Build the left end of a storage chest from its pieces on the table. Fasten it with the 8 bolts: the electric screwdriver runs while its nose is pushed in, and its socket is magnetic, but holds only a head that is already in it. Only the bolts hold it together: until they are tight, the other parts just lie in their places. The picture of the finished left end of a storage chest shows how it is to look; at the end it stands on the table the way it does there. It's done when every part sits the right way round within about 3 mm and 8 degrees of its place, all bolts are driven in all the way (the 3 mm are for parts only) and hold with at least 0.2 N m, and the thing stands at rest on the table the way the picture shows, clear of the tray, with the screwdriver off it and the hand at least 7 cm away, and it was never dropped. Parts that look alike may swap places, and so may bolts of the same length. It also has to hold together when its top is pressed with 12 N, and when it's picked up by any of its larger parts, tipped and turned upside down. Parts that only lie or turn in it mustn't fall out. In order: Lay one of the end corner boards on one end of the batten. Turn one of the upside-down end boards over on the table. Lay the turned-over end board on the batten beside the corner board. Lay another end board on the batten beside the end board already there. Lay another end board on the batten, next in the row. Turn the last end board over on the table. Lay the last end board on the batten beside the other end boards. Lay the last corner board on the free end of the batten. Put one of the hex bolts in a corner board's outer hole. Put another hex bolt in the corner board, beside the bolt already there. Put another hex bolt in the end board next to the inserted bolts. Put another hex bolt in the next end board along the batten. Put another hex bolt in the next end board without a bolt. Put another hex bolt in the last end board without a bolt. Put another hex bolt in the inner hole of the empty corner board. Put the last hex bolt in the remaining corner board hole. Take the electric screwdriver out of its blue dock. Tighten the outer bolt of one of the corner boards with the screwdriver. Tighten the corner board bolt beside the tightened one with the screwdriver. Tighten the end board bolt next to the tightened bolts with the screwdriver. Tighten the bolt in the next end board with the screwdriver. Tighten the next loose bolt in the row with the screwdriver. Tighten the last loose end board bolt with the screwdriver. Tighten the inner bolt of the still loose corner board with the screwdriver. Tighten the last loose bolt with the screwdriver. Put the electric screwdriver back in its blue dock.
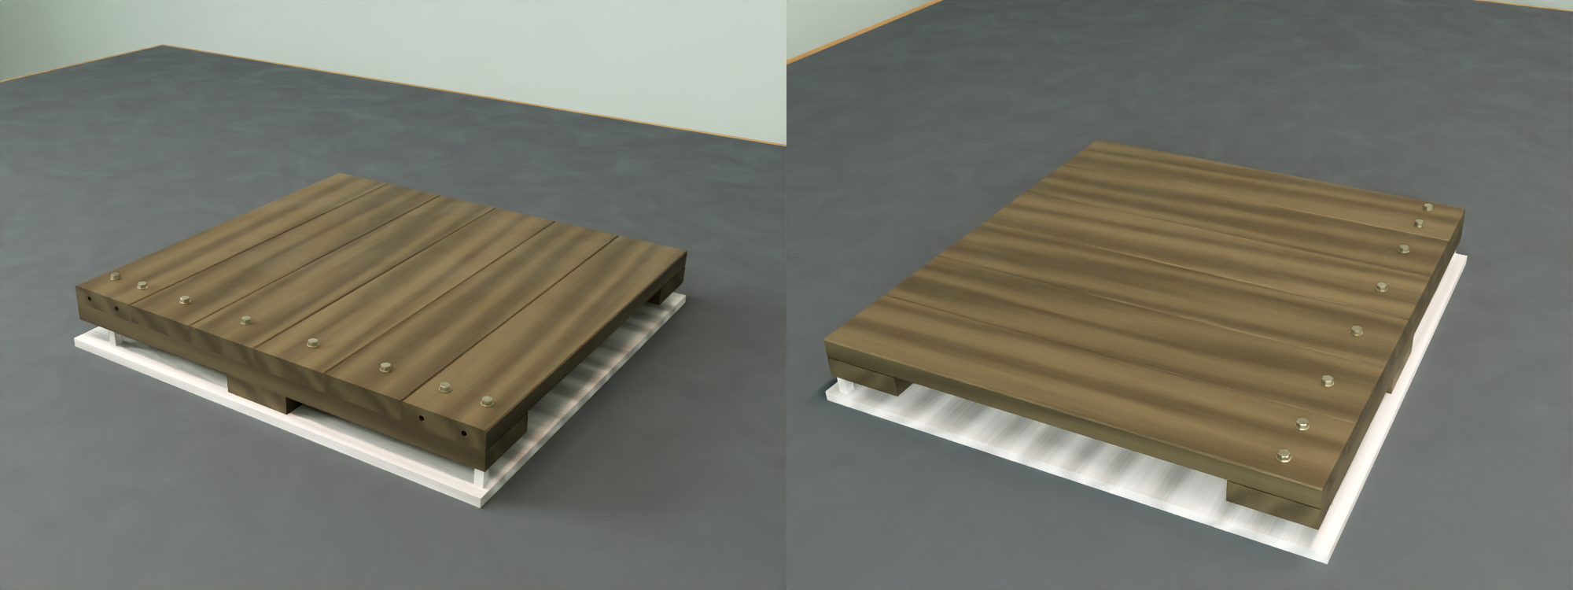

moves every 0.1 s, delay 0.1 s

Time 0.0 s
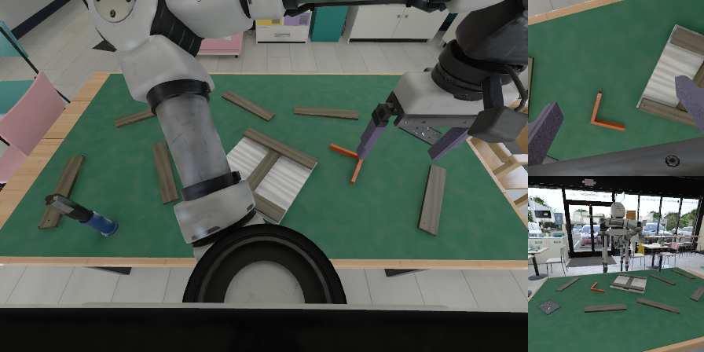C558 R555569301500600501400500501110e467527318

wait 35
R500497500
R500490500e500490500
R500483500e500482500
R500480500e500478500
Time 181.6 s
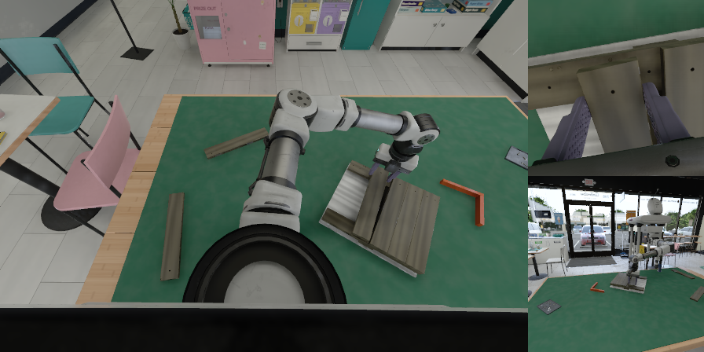C558 R604658347501600500587499450051e515579338

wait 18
R501501499500500501500
R502504499
R503505498
R503505497500500500500
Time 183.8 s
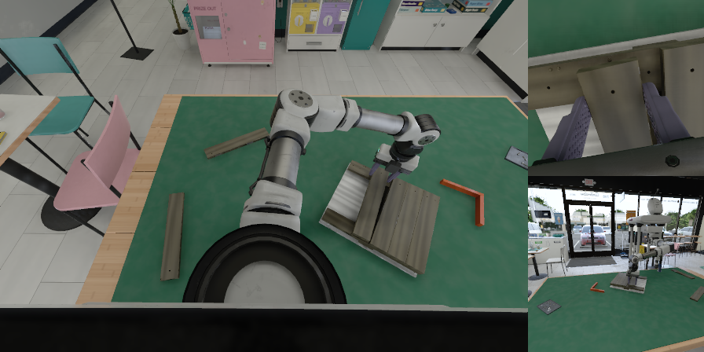C558 R604658347500600500587500450051e516579338

R503504497
R502505498
R501505500500500500500
R500504500
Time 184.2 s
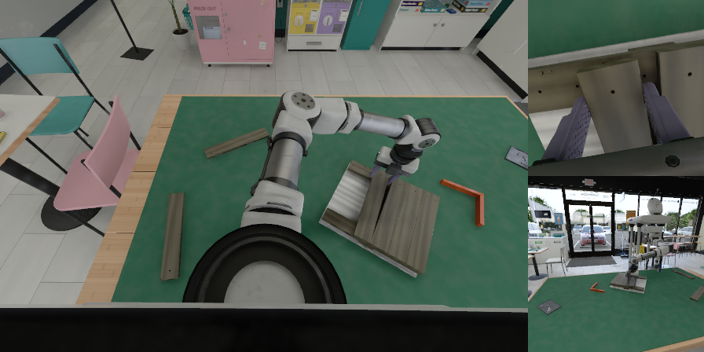C558 R605660346500600501587500450051e517580338

hold
R500501500
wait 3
R500501500501500499514
R500501500501500499505
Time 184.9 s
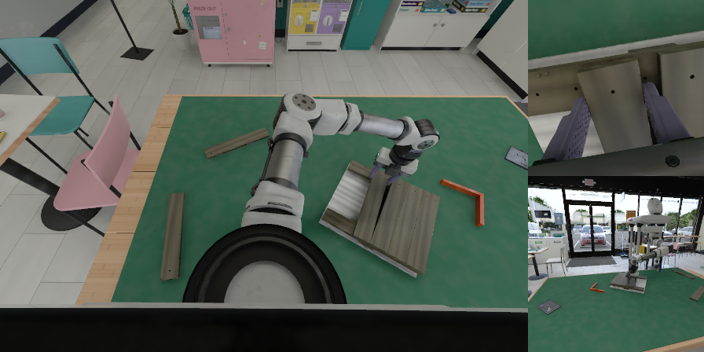C558 R605661346500600500587500450051e518581337

hold
hold
hold
hold
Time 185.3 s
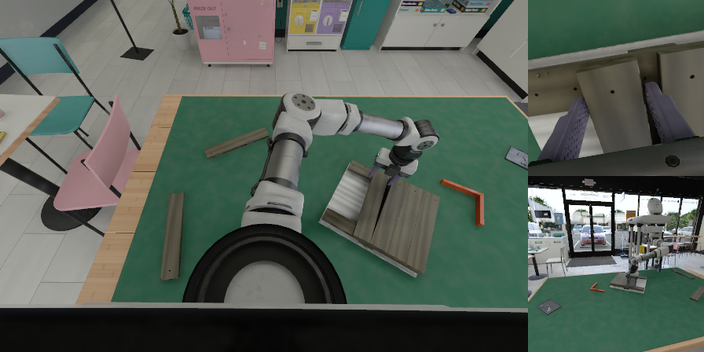C558 R605662346501600501587500450056e517581337

R500499500500500499500
R500498501498500497500
R500497502496500494500
R501496502493501491500
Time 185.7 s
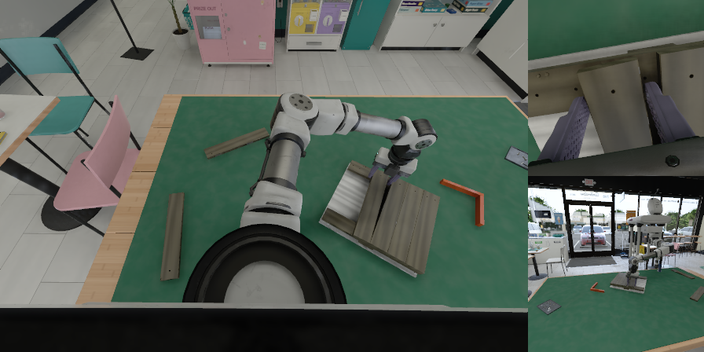C558 R605661347504600499587497450056e516581338

R502496501493502489500
R504497500495502492500
R505499497498502497500
R507499495499502500500
